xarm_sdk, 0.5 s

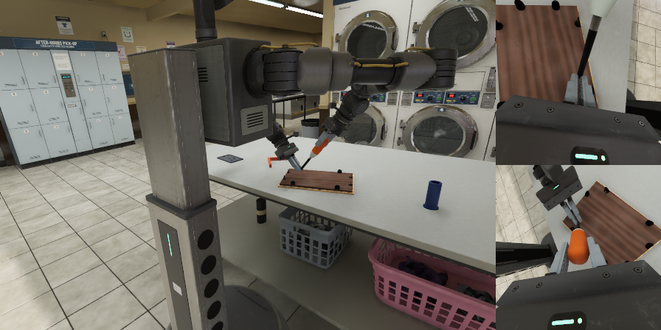R 464 -179 208, -1 58 -81, 96 -22 -17, 34. L 463 -72 77, -1 -66 -75, -100 1 1, 5. Base. Camera -520 -654 492, 70 63 -32, 66 -75 -5
right.set_servo_cartesian([464.3, -178.6, 208.4, -168.0, -34.0, 70.2])
right.set_gripper_position(261)
left.set_servo_cartesian([462.8, -72.0, 77.2, 179.5, -41.4, -90.1])
left.set_gripper_position(42)
base.move(0.0, 0.0, 0.0)

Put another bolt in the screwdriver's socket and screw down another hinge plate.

right.set_servo_cartesian([471.6, -169.9, 232.0, -168.3, -29.4, 68.1])
right.set_gripper_position(187)
left.set_servo_cartesian([465.8, -38.7, 95.7, 172.4, -39.4, -78.2])
left.set_gripper_position(60)
base.move(0.1, 0.0, 0.0)
